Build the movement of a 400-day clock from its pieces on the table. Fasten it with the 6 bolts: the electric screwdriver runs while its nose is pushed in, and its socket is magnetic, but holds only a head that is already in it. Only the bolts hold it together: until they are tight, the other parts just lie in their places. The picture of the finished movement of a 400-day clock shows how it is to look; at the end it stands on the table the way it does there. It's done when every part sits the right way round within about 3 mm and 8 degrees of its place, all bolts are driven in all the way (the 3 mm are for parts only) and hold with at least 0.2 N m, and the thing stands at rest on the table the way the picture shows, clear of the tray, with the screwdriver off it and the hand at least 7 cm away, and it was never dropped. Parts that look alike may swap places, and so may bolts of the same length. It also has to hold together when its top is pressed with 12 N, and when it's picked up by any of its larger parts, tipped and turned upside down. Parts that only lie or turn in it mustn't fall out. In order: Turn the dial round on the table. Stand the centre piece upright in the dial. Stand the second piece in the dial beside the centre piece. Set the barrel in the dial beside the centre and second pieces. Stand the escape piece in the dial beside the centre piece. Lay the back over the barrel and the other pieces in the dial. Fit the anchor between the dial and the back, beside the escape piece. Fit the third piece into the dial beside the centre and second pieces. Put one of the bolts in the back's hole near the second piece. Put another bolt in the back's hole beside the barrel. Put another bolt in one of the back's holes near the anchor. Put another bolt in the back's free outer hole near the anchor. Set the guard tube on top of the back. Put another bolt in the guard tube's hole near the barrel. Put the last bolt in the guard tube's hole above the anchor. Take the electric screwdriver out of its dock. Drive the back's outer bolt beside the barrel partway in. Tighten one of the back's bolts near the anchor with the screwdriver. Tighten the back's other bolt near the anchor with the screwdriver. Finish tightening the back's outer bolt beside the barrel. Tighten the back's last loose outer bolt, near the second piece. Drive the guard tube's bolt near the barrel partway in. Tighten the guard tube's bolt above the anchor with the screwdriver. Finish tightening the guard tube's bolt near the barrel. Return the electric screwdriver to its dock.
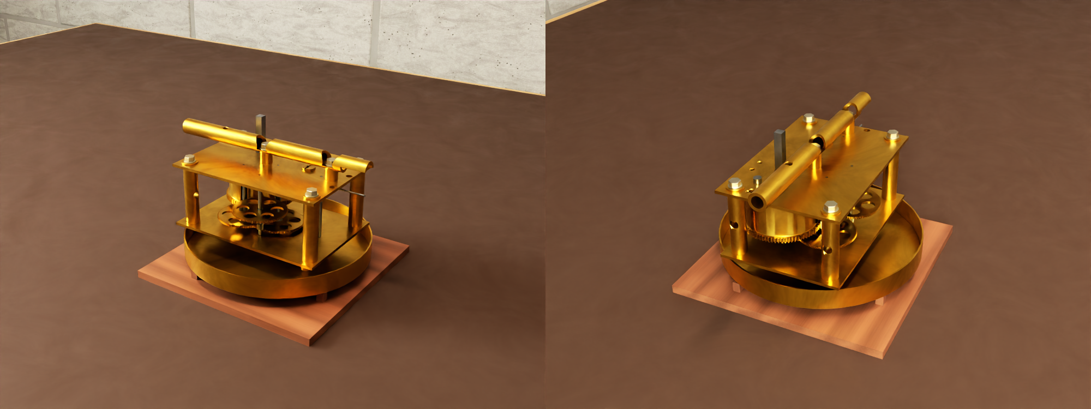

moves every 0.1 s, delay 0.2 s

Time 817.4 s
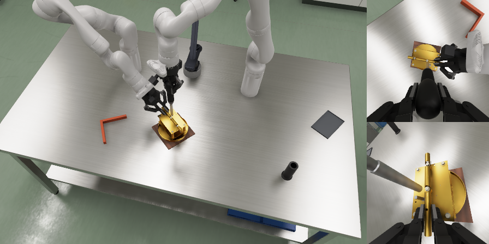C556 R471786453560575473425541448012e373667490 L480736446498600501428498569034e552643481

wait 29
R499500500
hold
hold
R499500500
hold
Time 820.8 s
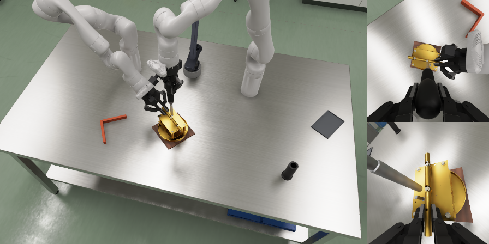C556 R471786453560575473425541448012e373667490 L480736446498600501428498569034e552643481

hold
hold
hold
hold
hold
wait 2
